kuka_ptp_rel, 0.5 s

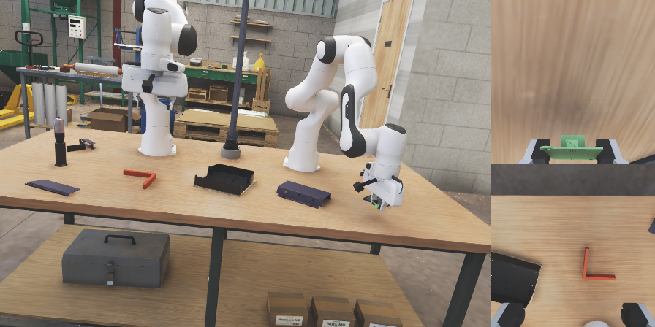R joints 8 5 4 112 0 63 12, 625 -240 331, 0 0 -100, 0 -100 0, 80. L joints -9 30 -11 125 11 26 74, 581 558 52, 0 1 -100, -98 -22 0, 37. Camera 1781 45 527, -95 2 -30, -1 99 10

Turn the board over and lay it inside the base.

R: PTP_REL {A1 -0.19, A2 -0.37, A3 0.04, A4 0.87, A5 1.77, A6 -0.85, A7 -0.47}
R: GRIP(60.0)
L: PTP_REL {A1 -0.44, A2 -0.72, A3 0.88, A4 0.61, A5 1.14, A6 0.33, A7 -0.25}
L: GRIP(0.0)
